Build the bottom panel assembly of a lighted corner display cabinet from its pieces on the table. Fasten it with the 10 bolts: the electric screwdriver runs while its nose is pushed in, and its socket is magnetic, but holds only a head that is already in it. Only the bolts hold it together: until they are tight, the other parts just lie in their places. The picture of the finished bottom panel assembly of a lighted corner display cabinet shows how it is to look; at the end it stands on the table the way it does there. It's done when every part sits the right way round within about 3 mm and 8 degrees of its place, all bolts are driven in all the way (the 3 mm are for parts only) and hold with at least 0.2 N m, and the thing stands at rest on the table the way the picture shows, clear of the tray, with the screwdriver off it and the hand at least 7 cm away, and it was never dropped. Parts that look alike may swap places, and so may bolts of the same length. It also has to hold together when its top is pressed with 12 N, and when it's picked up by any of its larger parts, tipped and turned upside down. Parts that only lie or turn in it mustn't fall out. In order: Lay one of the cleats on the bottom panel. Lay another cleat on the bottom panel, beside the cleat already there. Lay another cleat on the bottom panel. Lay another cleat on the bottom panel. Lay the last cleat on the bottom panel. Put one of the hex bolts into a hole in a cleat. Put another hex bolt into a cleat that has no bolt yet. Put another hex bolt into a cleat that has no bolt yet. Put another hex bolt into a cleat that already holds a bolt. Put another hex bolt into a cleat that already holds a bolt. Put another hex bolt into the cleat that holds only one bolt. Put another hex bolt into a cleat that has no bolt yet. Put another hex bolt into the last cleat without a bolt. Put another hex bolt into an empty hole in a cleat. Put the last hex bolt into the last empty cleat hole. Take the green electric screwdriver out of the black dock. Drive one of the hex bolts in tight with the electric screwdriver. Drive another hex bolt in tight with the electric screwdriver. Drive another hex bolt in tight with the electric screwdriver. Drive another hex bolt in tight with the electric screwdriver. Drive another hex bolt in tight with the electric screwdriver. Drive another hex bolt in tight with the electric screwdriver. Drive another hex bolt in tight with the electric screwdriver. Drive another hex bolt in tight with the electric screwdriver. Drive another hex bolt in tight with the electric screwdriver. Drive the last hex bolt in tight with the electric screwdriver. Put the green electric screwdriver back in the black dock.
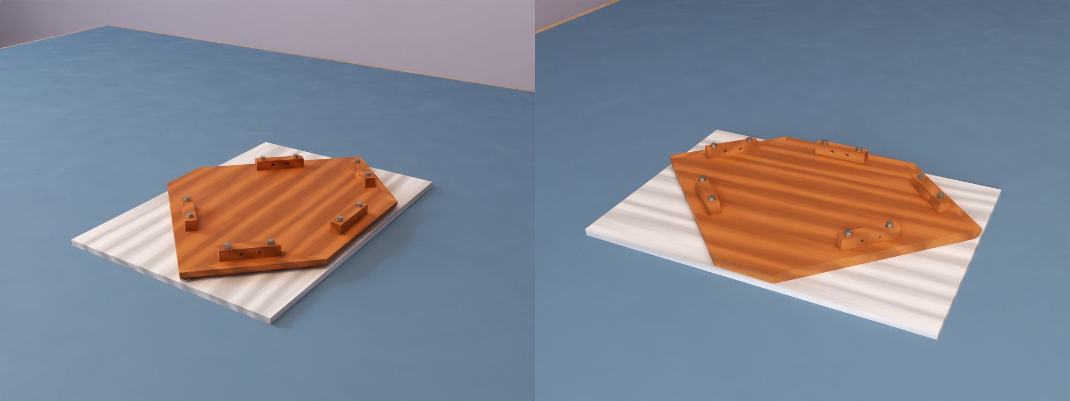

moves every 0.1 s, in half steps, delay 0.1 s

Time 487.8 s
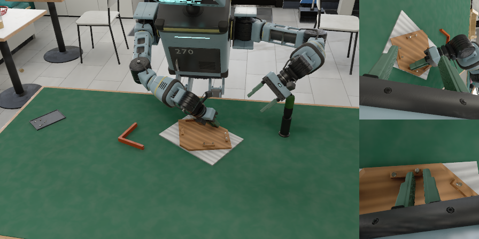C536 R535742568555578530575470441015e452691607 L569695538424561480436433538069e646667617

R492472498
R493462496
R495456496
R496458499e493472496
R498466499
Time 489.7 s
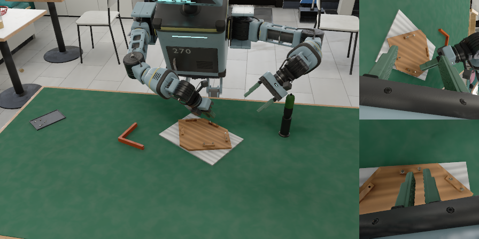C536 R529729568554578530575470441015e445684607 L565695539424561480436433538069e641666618

B500470500
B500467500
B500465500
B500465500
B500465499
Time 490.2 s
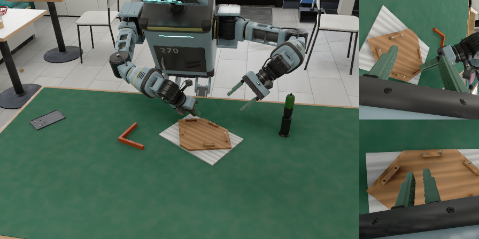C536 R512729571555578530575470441015e428684610 L548695542424561480436433538069e625666621

B500466499
B500468500
B500471500
B500475500
B500480500
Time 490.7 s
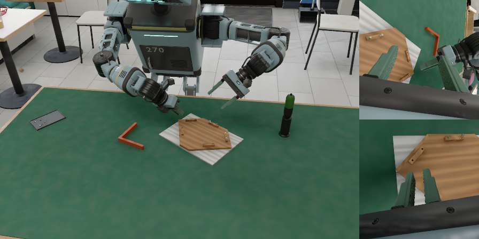C536 R494729574555578529575470441015e410684613 L529695545424562480436433538069e607666624

B500485500
B500491500
B500496500
hold
hold
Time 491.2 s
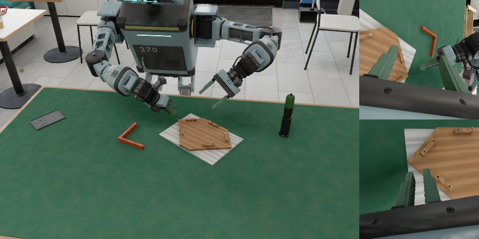C536 R486729575555578529575470441015e403684614 L522695547424562480436433538069e600666626

hold
hold
hold
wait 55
R498500501
R489500501503504503500
